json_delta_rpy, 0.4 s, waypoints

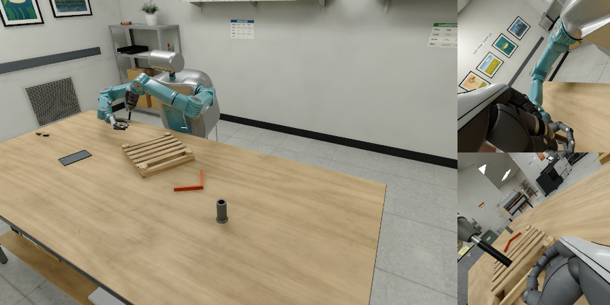R 477 -97 109, -50 85 -16, 86 46 -21, 0, tips 18 40 106, 19 52 108, 7 45 62. L 481 -44 249, 5 -35 -94, 33 89 -31, 25, tips 19 -27 124, 24 -67 124, 6 -67 124. Base. Camera 1487 1180 761, -75 -45 -49, -50 87 -2

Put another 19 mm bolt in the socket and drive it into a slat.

{"right": {"position": {"x": -0.4, "y": 0.1, "z": -0.2}, "thumb": {"thumb_x": 0.8, "thumb_y": 3.9, "thumb_z": -2.4}, "index": {"index_x": 0.6, "index_y": -4.5, "index_z": -2.8}, "middle": {"middle_x": 0.0, "middle_y": -0.3, "middle_z": 0.6}}, "left": {"position": {"x": -0.2, "y": 0.2, "z": 1.0}, "grip": 0.10, "thumb": {"thumb_x": 2.1, "thumb_y": -32.0, "thumb_z": -13.0}, "index": {"index_x": -2.7, "index_y": 17.5, "index_z": -6.0}, "middle": {"middle_x": -0.2, "middle_y": 14.6, "middle_z": -6.3}}}
